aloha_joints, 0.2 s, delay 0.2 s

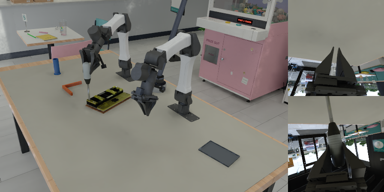R joints 34 6 97 18 90 0, 463 -30 208, 71 48 -52, -56 83 0, 37. L joints -11 -2 106 55 92 -3, 362 370 126, 35 11 -93, -16 99 6, 13. Camera 965 1171 723, -52 -72 -45, -82 58 3
[-0.198, -0.039, 1.849, 0.960, 1.608, -0.057, 0.17, 0.587, 0.100, 1.695, 0.317, 1.565, 0.001, 0.49]

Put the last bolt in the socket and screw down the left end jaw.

[-0.198, -0.039, 1.849, 0.960, 1.608, -0.057, 0.17, 0.589, 0.084, 1.732, 0.284, 1.570, 0.004, 0.36]
